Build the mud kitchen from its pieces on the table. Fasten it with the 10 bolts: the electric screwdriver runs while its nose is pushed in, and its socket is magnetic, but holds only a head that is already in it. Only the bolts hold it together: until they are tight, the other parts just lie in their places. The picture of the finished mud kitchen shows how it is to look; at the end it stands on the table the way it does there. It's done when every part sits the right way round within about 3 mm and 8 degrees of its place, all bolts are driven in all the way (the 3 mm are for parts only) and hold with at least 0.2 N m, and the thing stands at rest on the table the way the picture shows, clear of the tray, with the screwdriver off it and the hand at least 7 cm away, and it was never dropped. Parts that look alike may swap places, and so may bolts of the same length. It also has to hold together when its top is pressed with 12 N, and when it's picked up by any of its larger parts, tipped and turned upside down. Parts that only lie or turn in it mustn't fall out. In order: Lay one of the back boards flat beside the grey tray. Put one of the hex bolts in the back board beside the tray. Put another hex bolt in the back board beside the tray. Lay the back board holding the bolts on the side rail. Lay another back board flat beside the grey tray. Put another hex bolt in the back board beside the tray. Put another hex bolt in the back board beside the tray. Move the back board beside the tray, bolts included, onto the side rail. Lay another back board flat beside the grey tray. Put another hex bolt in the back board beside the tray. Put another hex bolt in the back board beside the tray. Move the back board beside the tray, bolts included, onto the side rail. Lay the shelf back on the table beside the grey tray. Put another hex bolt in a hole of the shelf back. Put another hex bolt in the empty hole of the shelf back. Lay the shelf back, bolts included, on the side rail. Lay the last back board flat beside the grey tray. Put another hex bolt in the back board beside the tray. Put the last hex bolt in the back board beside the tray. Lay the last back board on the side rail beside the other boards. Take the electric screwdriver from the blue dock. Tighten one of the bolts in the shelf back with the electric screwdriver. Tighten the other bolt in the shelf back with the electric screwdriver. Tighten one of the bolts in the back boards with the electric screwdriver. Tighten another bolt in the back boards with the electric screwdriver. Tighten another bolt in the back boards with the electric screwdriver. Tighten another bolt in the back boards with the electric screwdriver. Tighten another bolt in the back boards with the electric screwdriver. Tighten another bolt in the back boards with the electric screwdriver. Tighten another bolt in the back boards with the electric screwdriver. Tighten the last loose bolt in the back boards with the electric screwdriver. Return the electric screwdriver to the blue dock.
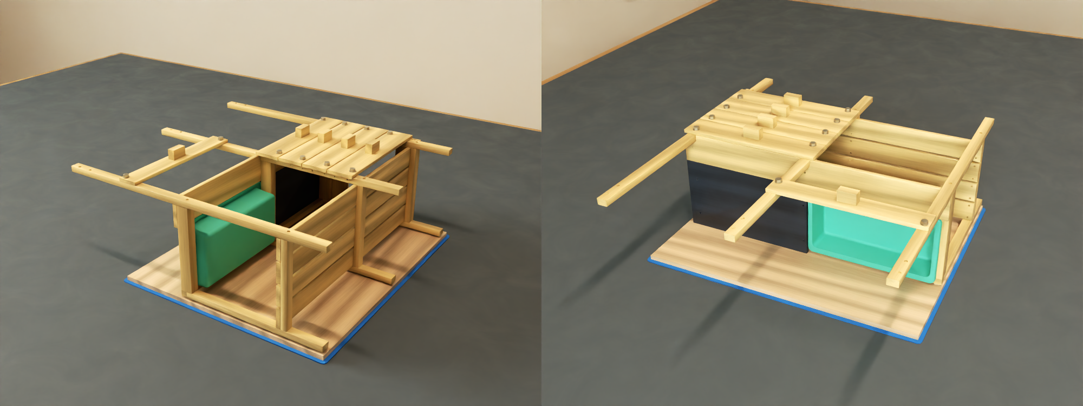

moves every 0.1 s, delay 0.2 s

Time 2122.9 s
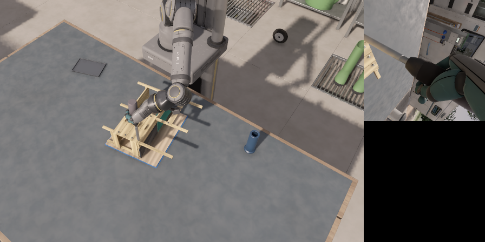C553 R458717422436552556441513420000t513540603i517547603m504528598e502662491

R499502501
R498502501
R498502501
R499503501
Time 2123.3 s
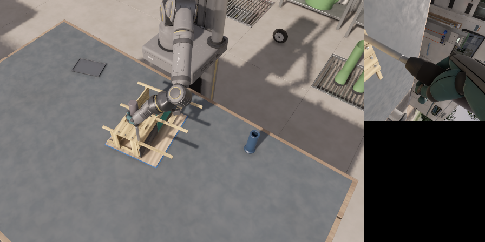C553 R458719422436552556441513420000t513540603i517546603m504528598e503663491

hold
R499503500
R499503501
R499504501
hold
